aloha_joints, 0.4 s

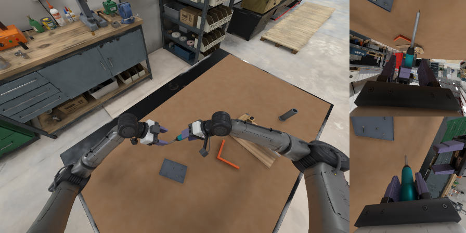R joints 61 44 -77 119 84 -54 67, 428 -60 231, 1 67 -75, -1 75 67, 36. L joints 33 32 -41 120 75 -77 -28, 420 53 238, -1 -73 -69, 100 1 -2, 52. Torso joints 389. Base. Head 0 60. Camera 227 0 762, 50 0 -87, 0 -100 0
[0.574, 0.558, -0.713, 2.093, 1.316, -1.346, -0.492, 0.55, 1.066, 0.774, -1.339, 2.071, 1.459, -0.942, 1.165, 0.38, 0.389, 0.000, 0.000, 0.000, 0.001, 1.046]

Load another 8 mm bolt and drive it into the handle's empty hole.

[0.574, 0.558, -0.713, 2.093, 1.316, -1.346, -0.493, 0.55, 1.025, 0.684, -1.336, 2.055, 1.391, -0.879, 1.223, 0.00, 0.389, 0.000, 0.000, 0.000, 0.002, 1.046]
